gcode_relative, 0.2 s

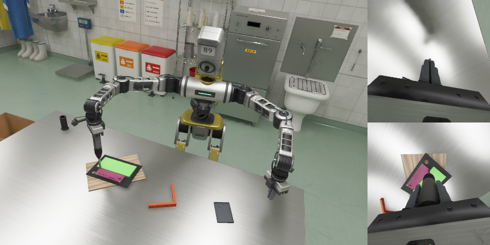R 512 -482 193, 0 0 -100, -72 -69 0, 37. L 561 390 107, -1 0 -100, 87 50 0, 2. Base. Camera 1436 53 986, -84 -10 -53, -17 98 9

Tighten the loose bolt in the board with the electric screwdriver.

T1 G91 G1 X0.2 Y-0.1 Z-1.7 A0.0 B0.0 C0.0 S27.7
T2 G91 G1 X0.0 Y0.0 Z0.0 A0.0 B0.0 C0.0 S0.9
